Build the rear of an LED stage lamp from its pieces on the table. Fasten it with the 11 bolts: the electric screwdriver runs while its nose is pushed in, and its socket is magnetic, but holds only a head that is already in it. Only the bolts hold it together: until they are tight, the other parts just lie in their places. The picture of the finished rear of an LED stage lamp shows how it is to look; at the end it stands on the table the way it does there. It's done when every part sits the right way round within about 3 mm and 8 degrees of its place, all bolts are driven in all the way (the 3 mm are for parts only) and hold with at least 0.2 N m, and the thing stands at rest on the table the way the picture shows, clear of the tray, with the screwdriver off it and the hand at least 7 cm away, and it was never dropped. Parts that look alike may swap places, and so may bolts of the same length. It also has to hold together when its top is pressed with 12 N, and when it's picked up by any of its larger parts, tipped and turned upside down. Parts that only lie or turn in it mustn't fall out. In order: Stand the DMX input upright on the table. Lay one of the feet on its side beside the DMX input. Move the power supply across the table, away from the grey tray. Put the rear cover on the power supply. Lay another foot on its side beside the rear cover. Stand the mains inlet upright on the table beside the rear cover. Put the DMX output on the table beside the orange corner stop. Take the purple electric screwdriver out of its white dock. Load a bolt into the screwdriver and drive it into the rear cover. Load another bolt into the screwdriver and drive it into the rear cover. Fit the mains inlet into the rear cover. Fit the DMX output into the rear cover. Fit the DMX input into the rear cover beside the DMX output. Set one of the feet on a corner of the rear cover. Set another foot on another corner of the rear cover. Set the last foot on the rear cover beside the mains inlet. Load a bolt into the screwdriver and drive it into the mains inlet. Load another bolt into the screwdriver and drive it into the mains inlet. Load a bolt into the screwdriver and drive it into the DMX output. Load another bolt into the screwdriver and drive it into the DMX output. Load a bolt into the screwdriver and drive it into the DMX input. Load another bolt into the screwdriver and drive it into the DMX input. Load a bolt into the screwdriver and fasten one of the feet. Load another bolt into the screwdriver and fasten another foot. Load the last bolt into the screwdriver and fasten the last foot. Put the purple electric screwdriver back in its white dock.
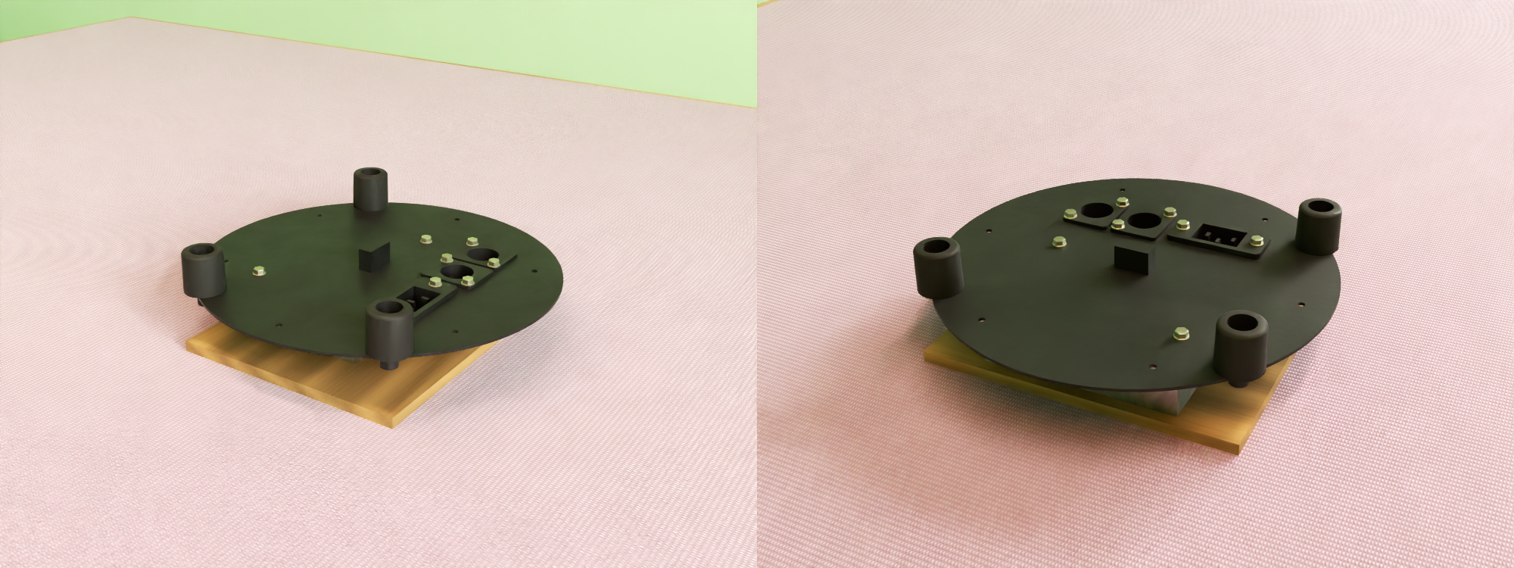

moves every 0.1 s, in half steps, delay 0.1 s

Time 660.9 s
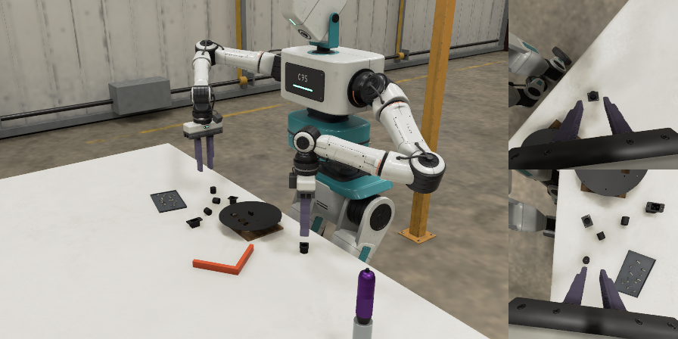C522 R458662658500600491420494440030e454575729 L531675556501600497496497400047e602617531

L500520500
L500510500
hold
hold
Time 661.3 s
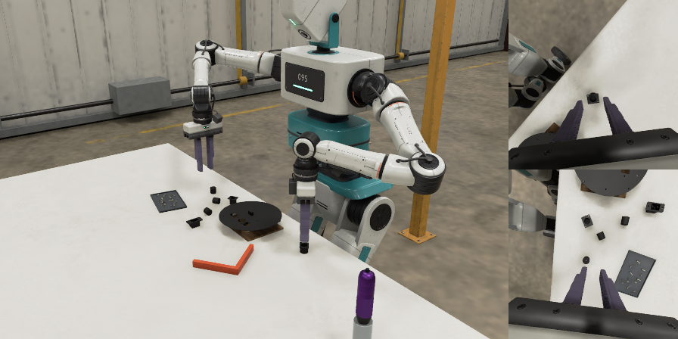C522 R458662658500600491420494440030e454575729 L531677556501600497495497400047e603618532

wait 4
L500504500
L500516500
L500526500
L500528500
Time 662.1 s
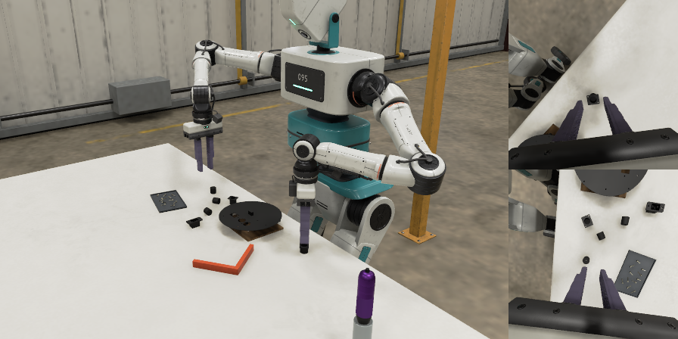C522 R458662658500600491420494440030e454575729 L531680556501600497496497400047e603619532

L498528501500502500500
L498530501
L500526500
hold
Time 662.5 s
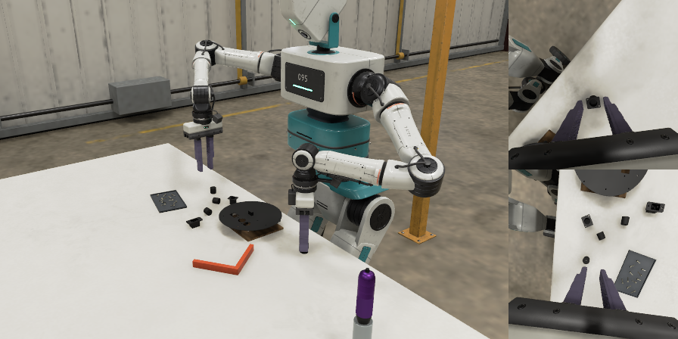C522 R458662658500600491420494440030e454575729 L531687556501600497495498400047e603621533

L500502500
L500500500500500500460
L500500500502500500460
L500500500502500500460
L500500500500500500500
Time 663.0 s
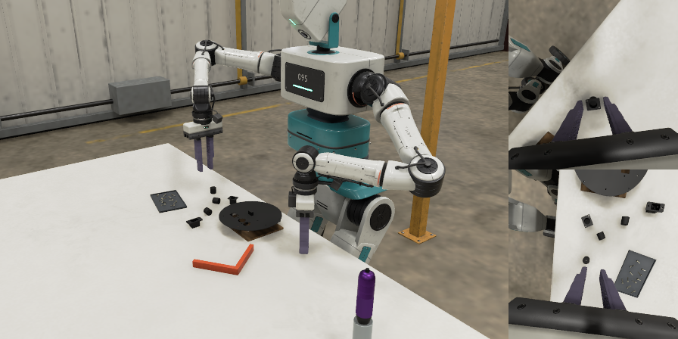C522 R458662658500600491420494440030e454575729 L531687556501600498495498400047e604621533

L500500500498500500460
L500500500500500500490
L500500500500500500490
L500500500500500500490
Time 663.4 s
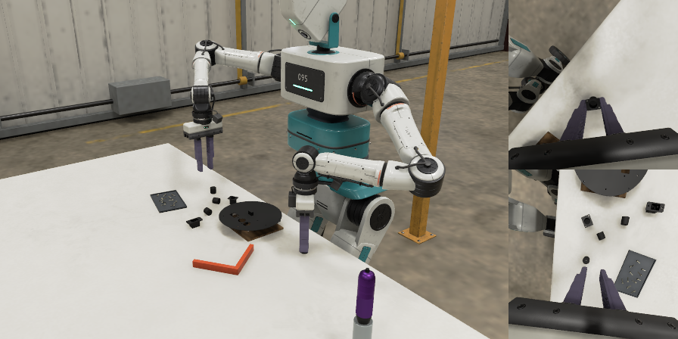C522 R458662658500600491420494440030e454575729 L531687556501600498495498400031e604621533

hold
hold
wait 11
L500498500
L500484500
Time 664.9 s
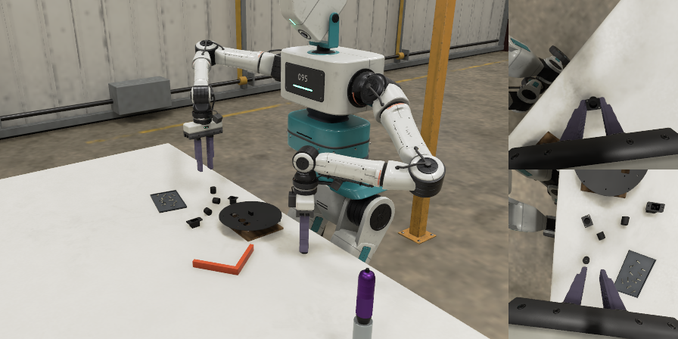C522 R458662658500600491420494440030e454575729 L531686556501600498495498400031e604621533

L500466498
L498450500
L491442504500502500500
L464454514500520498500
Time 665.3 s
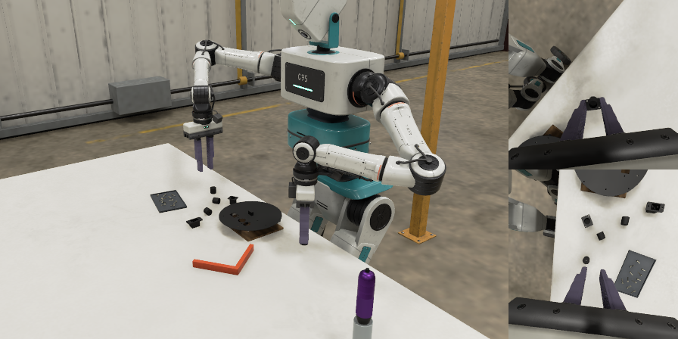C522 R458662658500600491420494440030e454575729 L529675557500600498492498400031e602618531

L433474523500540498500e413508496
L413492529500550500500e396498496
L405500529500552502500e397494502
L402500530500552502500
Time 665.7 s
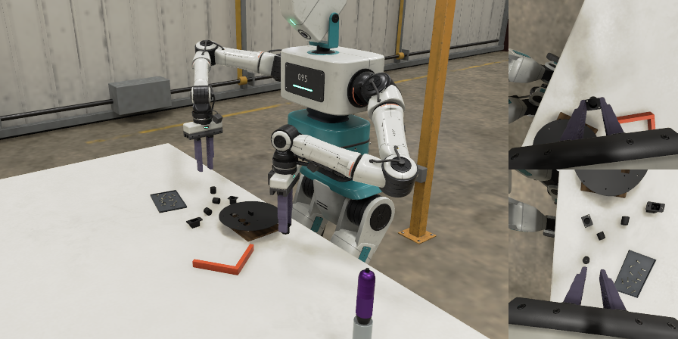C522 R458662658500600491420494440030e454575729 L512673563501600497460498408031e580619531

L402496530502552500500e400482515
L402498532502554500500
L402502532500554502500
L404504533499552504500
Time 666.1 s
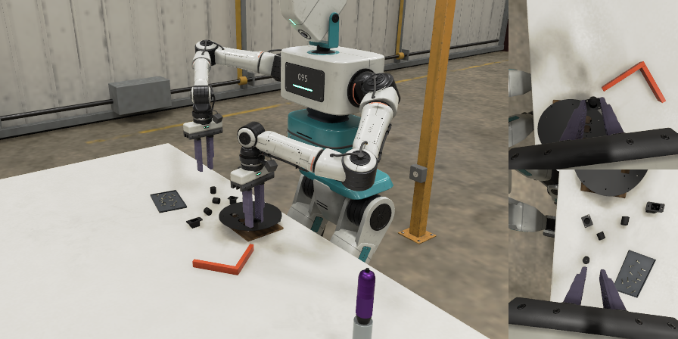C522 R458662658500600491420494440030e454574729 L490673571501600498426499433031e557616537

L402504530501552502500
L400502530501554502500
L398502529501554502500
L410508526500548502500
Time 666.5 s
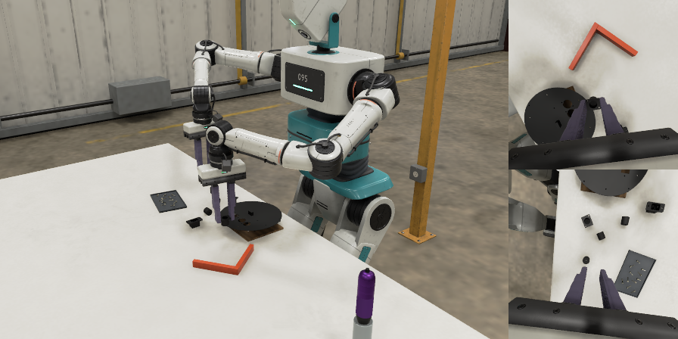C522 R458662658500600491420494440030e454574729 L469673578500600499405500468031e538611548

L427516524500542502500
L456524514501526504500
L480530506
L496538501
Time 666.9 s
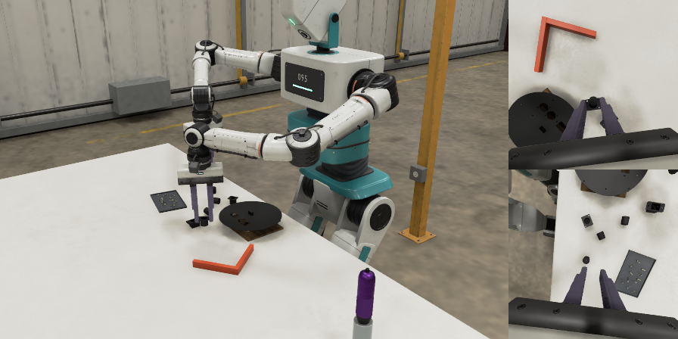C522 R458662658500600491420494440030e454574729 L458679582498600499401498488031e530610557

L500538502500500500500
L502534500
L502528500
L502518500
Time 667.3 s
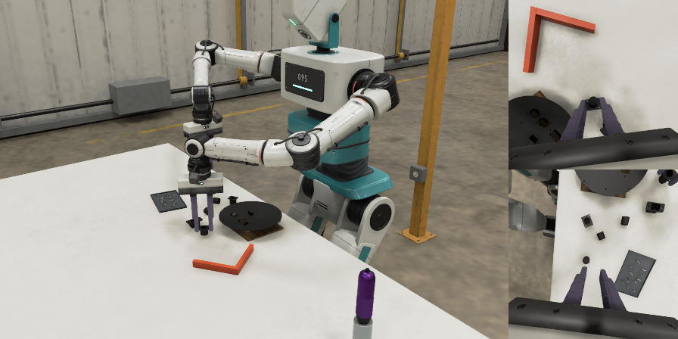C522 R458662658500600491420494440030e454575729 L458685582499600499401499488031e531613558

L500510500
hold
L500500500500500500515
L500500502500500500514
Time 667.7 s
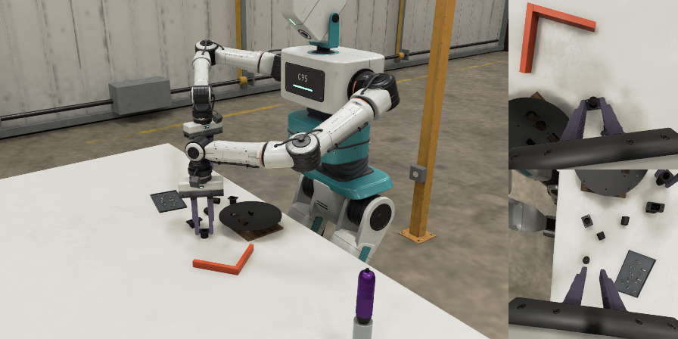C522 R458662658500600491420494440030e454575729 L458687582499600499401498488031e531613559

hold
hold
hold
hold
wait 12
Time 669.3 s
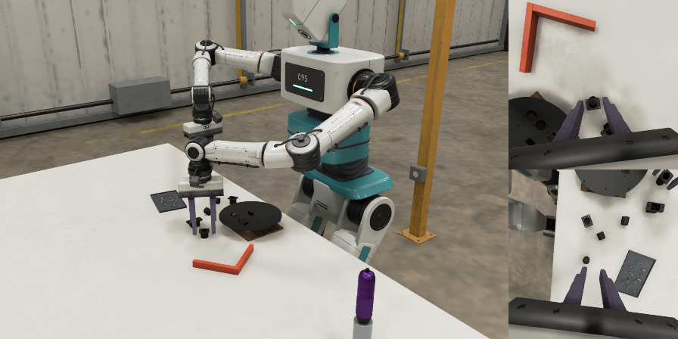C522 R458662658500600491420494440030e454575729 L458687582499600499401498488045e531613559

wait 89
L500494500
L502478500
L505460495500500500517
L515452481
L527456463498500500500
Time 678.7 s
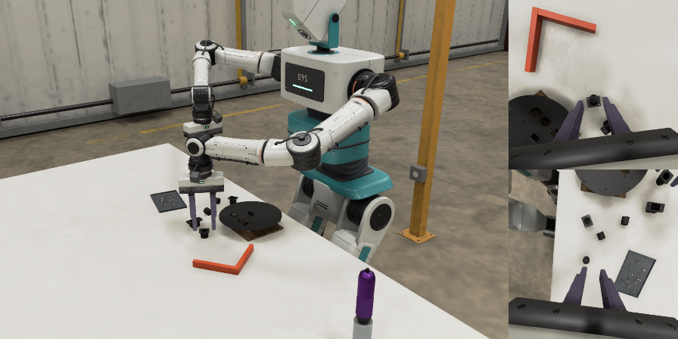C522 R458662658500600491420494440030e454575729 L459680581498600499401498488045e532611555

L544468443498498500500
L556478427496498499500
L564482423
L567482425499500498500
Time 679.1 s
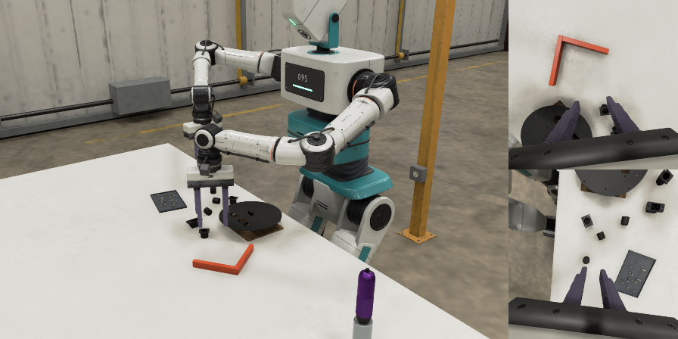C522 R458662658500600491420494440030e454575729 L471673565498600496401498487062e544608542

L568484428497498497500
L567484427496498499500e567496458
L563484425496498499500
L562484422497498497500
